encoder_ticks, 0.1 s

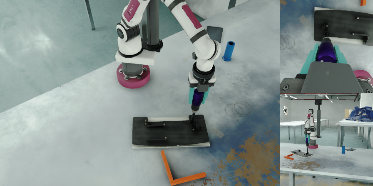R joints -52 26 98 -18 67 20, 249 316 174, -2 -1 -100, 22 -98 0, 37. Camera 812 264 857, -63 -18 -76, -21 98 -6
1462,2341,3162,1842,2816,2275,37

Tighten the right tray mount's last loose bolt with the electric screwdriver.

1464,2341,3167,1845,2810,2276,0
